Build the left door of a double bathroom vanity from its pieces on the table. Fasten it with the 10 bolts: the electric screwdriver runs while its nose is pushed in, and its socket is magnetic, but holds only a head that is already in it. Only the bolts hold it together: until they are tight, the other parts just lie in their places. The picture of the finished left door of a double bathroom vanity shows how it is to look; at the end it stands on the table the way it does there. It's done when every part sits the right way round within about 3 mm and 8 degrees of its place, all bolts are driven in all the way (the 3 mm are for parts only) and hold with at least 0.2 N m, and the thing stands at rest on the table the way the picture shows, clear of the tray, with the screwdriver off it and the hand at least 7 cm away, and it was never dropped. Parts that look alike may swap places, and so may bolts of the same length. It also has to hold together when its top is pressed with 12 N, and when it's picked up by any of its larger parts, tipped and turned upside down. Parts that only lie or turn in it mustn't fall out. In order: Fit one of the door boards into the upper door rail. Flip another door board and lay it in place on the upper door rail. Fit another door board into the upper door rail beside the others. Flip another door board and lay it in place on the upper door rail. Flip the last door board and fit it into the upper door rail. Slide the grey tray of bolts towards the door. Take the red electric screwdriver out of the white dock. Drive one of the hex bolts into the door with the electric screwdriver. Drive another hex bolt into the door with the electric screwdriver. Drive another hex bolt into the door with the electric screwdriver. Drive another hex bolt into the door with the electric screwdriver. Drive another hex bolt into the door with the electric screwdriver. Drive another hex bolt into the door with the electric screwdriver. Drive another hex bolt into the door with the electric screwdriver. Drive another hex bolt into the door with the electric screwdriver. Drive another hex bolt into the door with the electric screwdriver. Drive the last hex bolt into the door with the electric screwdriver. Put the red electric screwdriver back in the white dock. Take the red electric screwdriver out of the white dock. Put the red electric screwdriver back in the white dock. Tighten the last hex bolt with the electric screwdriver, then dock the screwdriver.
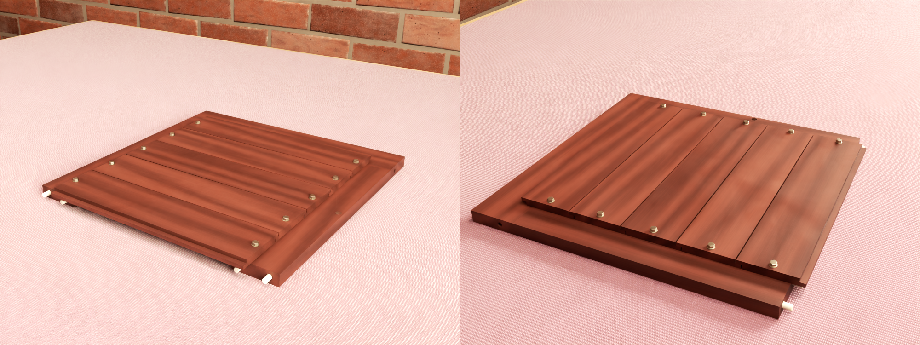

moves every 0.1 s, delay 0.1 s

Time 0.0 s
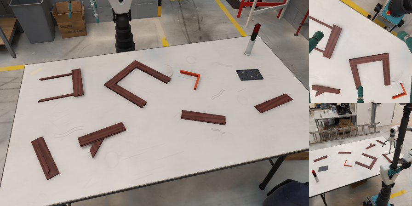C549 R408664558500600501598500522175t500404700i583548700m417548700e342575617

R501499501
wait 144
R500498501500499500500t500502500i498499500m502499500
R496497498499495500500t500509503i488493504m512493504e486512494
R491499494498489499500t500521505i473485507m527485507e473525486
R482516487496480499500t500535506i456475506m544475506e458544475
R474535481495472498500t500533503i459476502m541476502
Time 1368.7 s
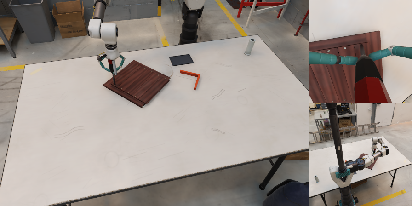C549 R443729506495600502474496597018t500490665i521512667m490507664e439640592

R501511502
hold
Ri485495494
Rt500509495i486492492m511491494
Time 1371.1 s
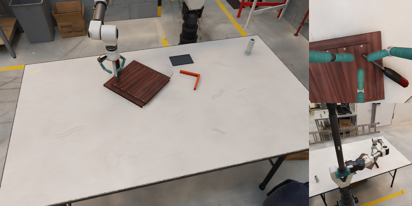C549 R443731506496600503474496596029t500479668i518511668m482511668e439640592

Rt500493500i506503500m493504500
R501495502t500499500i501500500m499501500
Rt500494500i505503500m495503500
R501495502t500491512i509505512m492504512
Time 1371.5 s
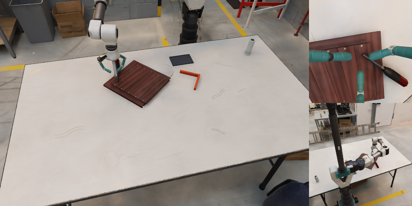C549 R443730506496600503474496596038t500475668i522513668m478513668e439640592

R501496501t500485527i513508527m487507527
Rt500489527i509505526m492505526
Rt500491514i510505515m491505515
Rt500485506i513507506m487508507
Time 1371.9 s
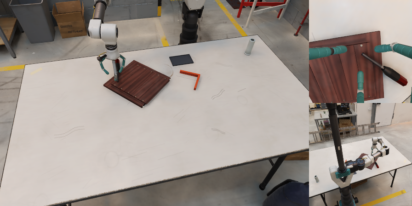C549 R443729506496600503474496596070t500459694i536521694m464521693e439640592

Rm488507503
hold
Rt500498500
hold
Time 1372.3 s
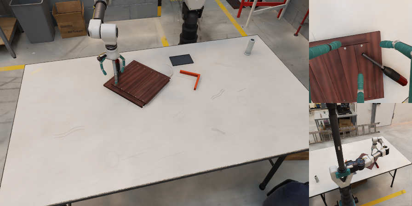C549 R443729506496600503474496596099t500444700i549528700m451528700e439640592

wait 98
Rt500499500i501501500m499500500
Rt500490501i508505501m492505501
Rt500477502i520512502m480512502
Rt500468500i528516500m472516500
Rt500473498i525514498m475514498
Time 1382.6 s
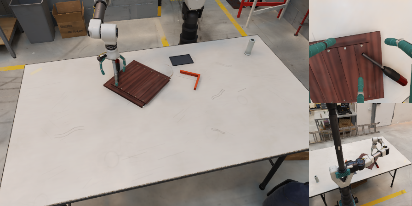C549 R443729506496600503474496596136t500425702i564537702m436537702e439640592

Rt500485498i514508498m486508498
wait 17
R501497502
R501489502
R501479502
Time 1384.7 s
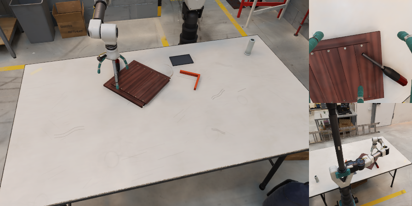C549 R443729506496600503474496596175t500404699i583548699m416548700e439640592

R501467502
R501460502
R501460502
R501465501
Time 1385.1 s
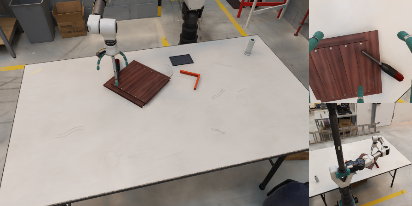C549 R443721506496600502474496596175t500404699i583548699m416548700e438639593

R501477501
R501487501
hold
hold
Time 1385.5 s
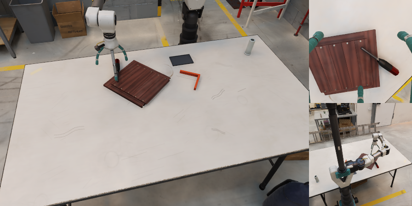C549 R443713506496600503474496596175t500404699i583548699m416548700e438638593

hold
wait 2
B497500500
B487500500
B473500500
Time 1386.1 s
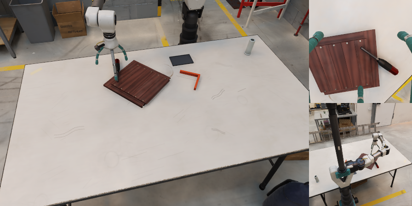C549 R443713506496600503474496596175t500404699i583548699m416548700e438638593

B458500500
B447499500
B439499499
B436499499
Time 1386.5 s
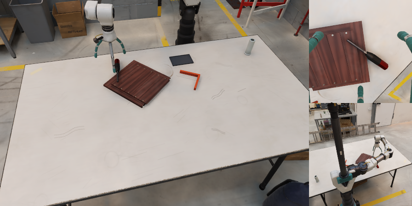C549 R437712527496600503474496597175t500404699i583548699m416548700e433638615

B436500499
B440500500
B448500499
B459499499
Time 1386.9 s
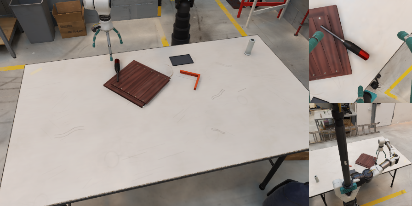C549 R431712552496600503474496597175t500404699i583548699m416548700e427638638

B472499499
B487500500
hold
hold
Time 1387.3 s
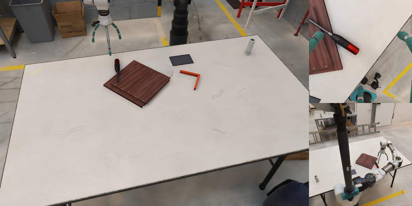C549 R429713559496600503474496597175t500404699i583548699m416548700e425638646

hold
hold
hold
hold
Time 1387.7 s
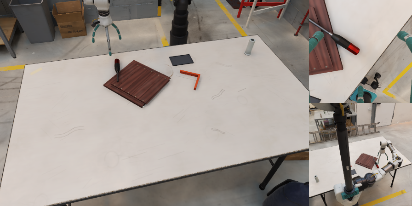C549 R429712559496600503474496597175t500404699i583548699m416548700e425638646

hold
hold
hold
hold
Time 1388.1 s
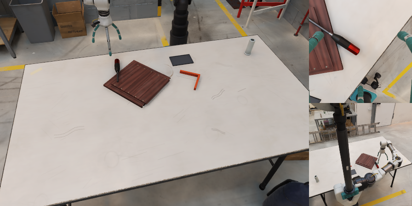C549 R429713558496600503474496597175t500404699i583548699m416548700e425638645

hold
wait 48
R502500501500505500500t500505500i495497500m504497500
R505503499499515500500
R508506498498526500500t500509500i493496500m507496500
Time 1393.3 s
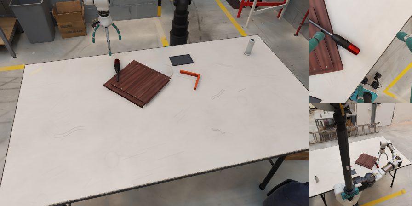C549 R429713558496600503477496597172t500407700i580546700m419546700e425638645

R510508497498533500500t500505500m509495500
R511509496498537500500t500508500i493496500m510495500
R511509495498538500500t500511500i490494500m509495500
R511510495498538500500t500512500i490494500m509495500
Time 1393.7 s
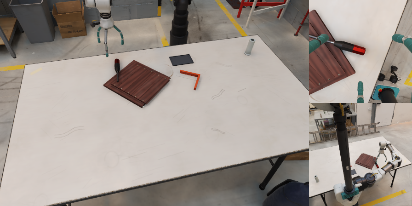C549 R432716556496600502512498599150t500417700i572541700m431540700e426638644

R511510495498538500500t500511500i490495500m509495500
R511510495498538500500t500512500i490494500m509495500
R511510495498539500500t500512500i490494500m509495500
R511510495498539499500t500511500i490494500m509494500
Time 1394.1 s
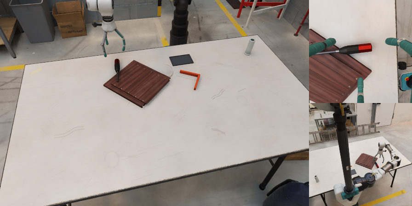C549 R435720554497600502552500585120t500434700i558533700m442534700e427639642

R511510495498539499500t500511500i490494500m510494500
R511510496499538499500t500512500i490494500m510494500e505500492
R512510495499538499500t500511500i490494500m510495500
R512512495499538500500t500504500i494497500m506497500
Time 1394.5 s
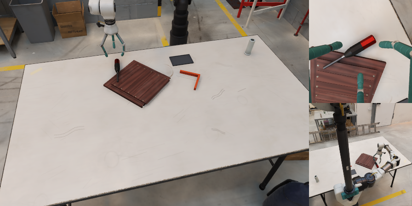C549 R438723552499600501583501556090t500450700i545526700m455526700e428640640

R511516495499538500500t500518497i477487496m523487496
R509522497499533500500t500530494i464479491m536479491
R506527499499523499500t500544487i450471480m550471480
R504526500499513499500t500493503i511506504m490506504
